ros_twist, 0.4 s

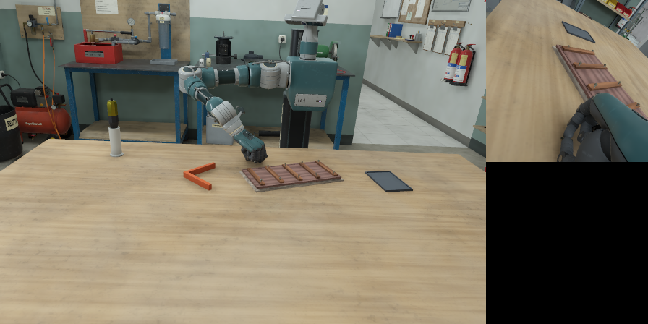R 415 -226 -5, -11 12 -99, 45 89 6, 0, tips 18 39 106, 19 52 108, 7 44 68, -10 41 61, -21 40 55. Base. Camera 1684 -306 527, -92 2 -38, 1 100 4

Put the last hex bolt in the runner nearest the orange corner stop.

twist: {linear: {x: 0.036, y: -0.007, z: 0.089}, angular: {x: -0.16, y: -0.29, z: 0.02}}
gripper: {position: 0.000}
thumb: {thumb_x: 0.000, thumb_y: 0.000, thumb_z: 0.002}
index: {index_x: 0.000, index_y: 0.000, index_z: 0.000}
middle: {middle_x: 0.000, middle_y: 0.000, middle_z: 0.004}
ring: {ring_x: 0.000, ring_y: 0.000, ring_z: 0.000}
little: {little_x: 0.000, little_y: -0.003, little_z: 0.002}
cmd_vel: {linear: {x: 0.000, y: 0.000}, angular: {z: 0.000}}
